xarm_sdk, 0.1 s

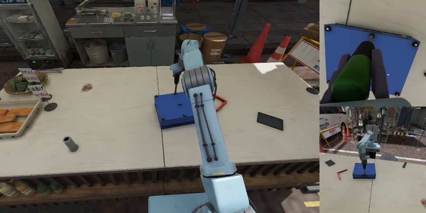R 814 15 250, 30 16 -94, 50 -87 1, 30. Base. Camera 20 180 785, 69 -4 -72, -6 -100 0
arm.set_servo_cartesian([814.2, 15.3, 249.9, 179.6, -19.9, 30.1])
arm.set_gripper_position(357)
base.move(0.0, 0.0, 0.0)

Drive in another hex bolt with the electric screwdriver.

arm.set_servo_cartesian([814.6, 15.6, 245.4, 179.5, -19.7, 30.1])
arm.set_gripper_position(2)
